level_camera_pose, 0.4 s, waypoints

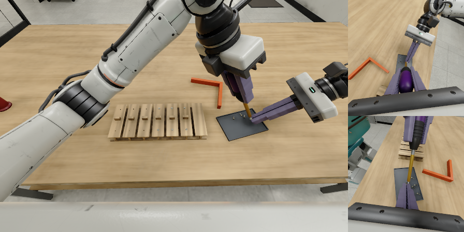R 267 384 259, -66 75 0, 0 1 100, 2. L 177 270 262, 55 84 2, 45 -28 -85, 31. Base. Camera 420, 0 82 58, 100 0 0
R567596315434575500500501600002 L544567315555584502545472415031 B500500500

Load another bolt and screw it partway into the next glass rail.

R566595315433574500500500600000 L542566315555584500544471415000
